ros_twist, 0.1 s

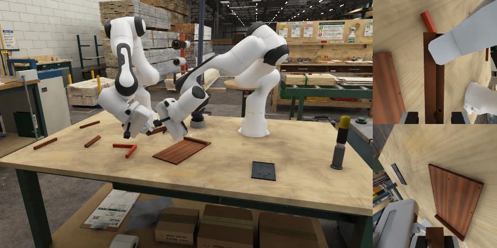R 509 -126 135, -9 78 -62, -35 -61 -71, 16. L 450 -77 136, -20 -69 -70, -35 -61 71, 36. Camera 1548 340 538, -92 -25 -31, -25 97 -2

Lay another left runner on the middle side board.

right_twist: {linear: {x: 0.000, y: 0.000, z: 0.000}, angular: {x: 0.00, y: 0.00, z: 0.00}}
right_gripper: {position: 0.000}
left_twist: {linear: {x: 0.000, y: 0.000, z: 0.000}, angular: {x: 0.00, y: 0.00, z: 0.00}}
left_gripper: {position: 0.000}
